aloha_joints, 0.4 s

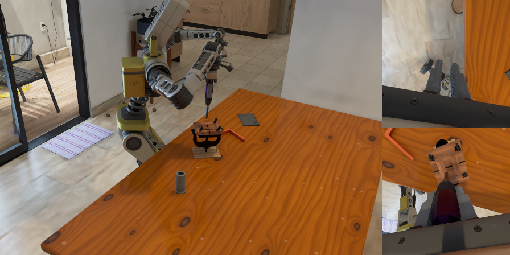R joints 146 81 -107 126 -56 116 61, 259 -320 315, -3 1 -100, -16 -99 -1, 32. L joints 101 59 -92 89 -84 98 62, 472 336 206, 0 0 -100, 51 -86 0, 15. Torso joints 347. Base. Camera -143 -1872 993, 18 86 -47, 98 -19 3
[1.767, 1.024, -1.601, 1.558, -1.470, 1.715, 1.077, 0.14, 2.542, 1.409, -1.860, 2.205, -0.985, 2.018, 1.073, 0.29, 0.347, 0.000, 0.000, 0.000]

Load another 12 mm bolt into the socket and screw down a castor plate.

[1.766, 1.023, -1.600, 1.559, -1.470, 1.714, 1.072, 0.14, 2.543, 1.406, -1.858, 2.204, -0.982, 2.019, 1.075, 0.20, 0.347, 0.014, -0.003, -0.250]
